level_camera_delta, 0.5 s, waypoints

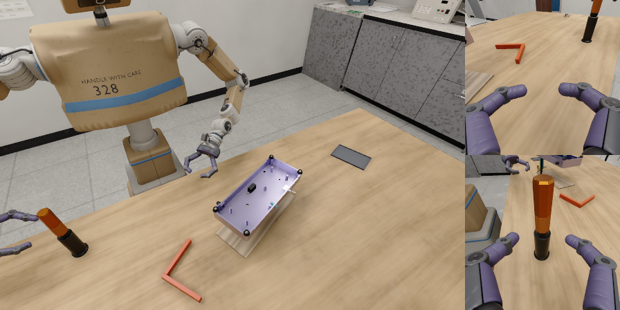R -557 561 317, 85 42 31, 33 1 -94, 66, tips 0 -42 146, 0 41 146. L -148 624 572, -41 31 -86, -90 0 43, 40, tips 0 29 130, 0 -28 130. Base. Camera 717, -1 68 74, 100 2 0

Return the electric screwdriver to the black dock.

R486501495500499500504t500498500i500502500 L500500500500500500501i500500500 B500500500
